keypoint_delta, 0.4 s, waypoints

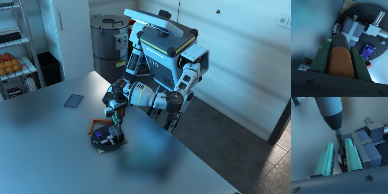R -120 1033 1095, 41 25 -88, -91 0 -42, 20. L -106 943 1064, 0 100 0, -78 0 -63, 34. Base. Camera 1113, 3 60 80, 100 -5 0

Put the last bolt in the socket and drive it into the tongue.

R499499499501503501502503501 L499501500526501520474501477 B500500500
